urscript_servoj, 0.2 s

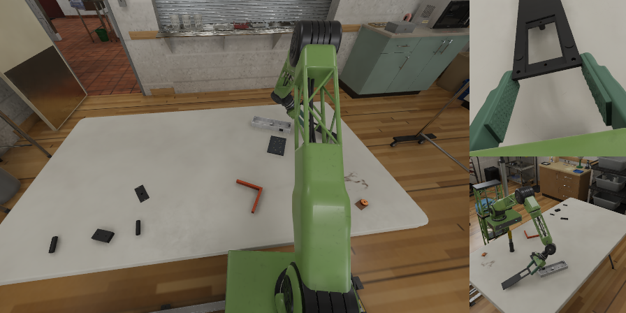R joints 2 54 88 -53 66 139, 917 -207 80, -20 -72 -66, -96 28 0, 70. Torso joints 587. Base. Head 2 48. Camera 19 197 747, 67 2 -74, 3 -100 0
servoj([0.0348, 0.9458, 1.5299, -0.9310, 1.1522, 2.4240])
rq_move(83)
set_torso([0.587])
set_base([0.000, 0.000, 0.0000])
set_head([0.0336, 0.8360])

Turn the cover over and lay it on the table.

servoj([0.0537, 0.9366, 1.5414, -0.8288, 1.0348, 2.3634])
rq_move(105)
set_base([0.000, 0.000, 0.0002])
